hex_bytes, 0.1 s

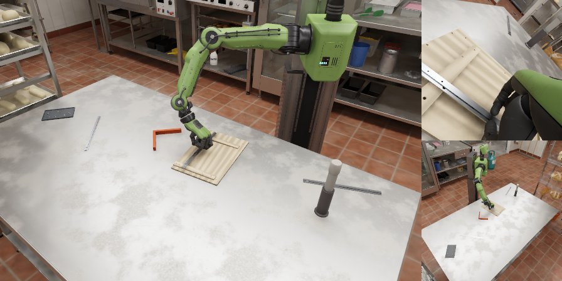R -41 831 1069, -5 99 -11, 88 -1 -48, 3, tips 18 33 107, 19 58 108, 6 45 62, -10 43 56. Base. Camera 845, 0 59 81, 100 0 0

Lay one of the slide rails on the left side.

7FC8037D8800800800FFF800800800800800800800800800800800800800800800
